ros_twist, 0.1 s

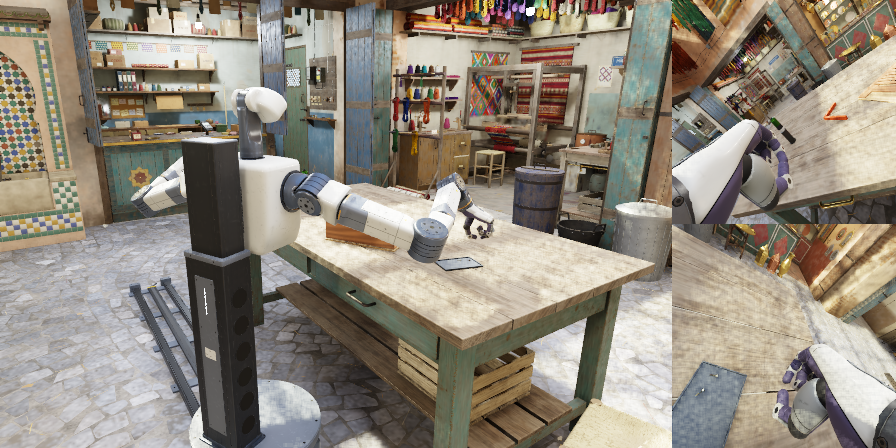R 525 -571 115, 3 -2 -100, 57 -82 3, 2, tips 17 35 106, 18 60 108, 6 43 74, -10 40 66, -21 39 59. L 480 461 252, 42 -7 -91, -89 16 -42, 0, tips 17 -41 106, 20 -50 107, 7 -44 64, -11 -43 57, -21 -41 52. Base. Camera -972 -994 609, 80 53 -28, 56 -83 -1

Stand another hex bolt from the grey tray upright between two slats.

right_twist: {linear: {x: 0.035, y: 0.047, z: -0.014}, angular: {x: -0.03, y: -0.04, z: 0.64}}
right_gripper: {position: 0.001}
right_thumb: {thumb_x: 0.000, thumb_y: 0.000, thumb_z: 0.000}
right_index: {index_x: 0.000, index_y: 0.000, index_z: 0.000}
right_middle: {middle_x: 0.000, middle_y: 0.000, middle_z: 0.000}
right_ring: {ring_x: 0.000, ring_y: 0.000, ring_z: 0.000}
right_little: {little_x: 0.000, little_y: 0.000, little_z: 0.000}
left_twist: {linear: {x: 0.000, y: 0.000, z: 0.000}, angular: {x: 0.00, y: 0.00, z: 0.00}}
left_gripper: {position: 0.000}
left_thumb: {thumb_x: 0.000, thumb_y: 0.000, thumb_z: 0.000}
left_index: {index_x: 0.000, index_y: 0.000, index_z: 0.000}
left_middle: {middle_x: 0.000, middle_y: 0.000, middle_z: 0.000}
left_ring: {ring_x: 0.000, ring_y: 0.000, ring_z: 0.000}
left_little: {little_x: 0.000, little_y: 0.000, little_z: 0.000}
cmd_vel: {linear: {x: 0.000, y: 0.000}, angular: {z: 0.00}}
